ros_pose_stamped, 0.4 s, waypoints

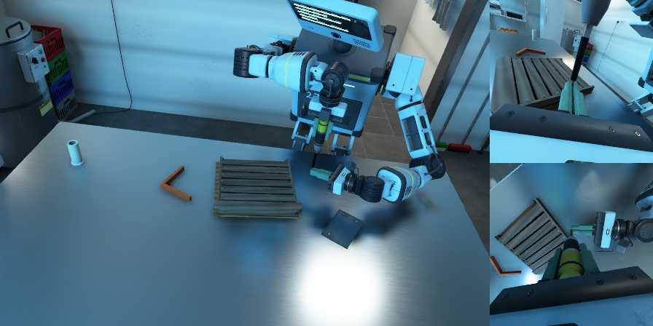R 451 28 275, 0 0 -100, 0 100 0, 32. L 452 38 114, -20 -97 -15, -98 20 0, 2. Base. Camera 1493 109 937, -74 -24 -63, -36 93 7
right_pose: {position: {x: 0.4513, y: 0.0284, z: 0.2751}, orientation: {x: 0.002, y: -1.000, z: 0.002, w: 0.001}}
right_gripper: {position: 0.0321}
left_pose: {position: {x: 0.4520, y: 0.0375, z: 0.1140}, orientation: {x: 0.478, y: -0.589, z: 0.411, w: 0.505}}
left_gripper: {position: 0.0017}
base: {forward: 0.0000, left: 0.0000, turn_left: 0.000}

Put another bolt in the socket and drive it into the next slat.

right_pose: {position: {x: 0.4529, y: 0.0294, z: 0.2730}, orientation: {x: 0.002, y: -1.000, z: 0.002, w: 0.002}}
right_gripper: {position: 0.0146}
left_pose: {position: {x: 0.4521, y: 0.0377, z: 0.1149}, orientation: {x: 0.478, y: -0.589, z: 0.412, w: 0.505}}
left_gripper: {position: 0.0027}
base: {forward: 0.0001, left: -0.0002, turn_left: 0.000}
